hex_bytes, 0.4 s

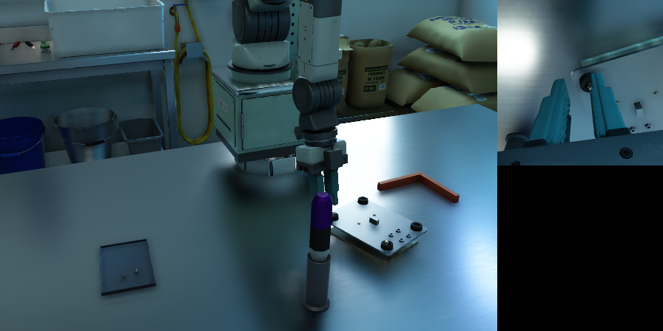R 155 530 906, 11 98 -17, 85 0 53, 24. Camera 1364, 0 44 90, 100 1 0

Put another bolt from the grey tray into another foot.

86062777E8A999FCB0BE2
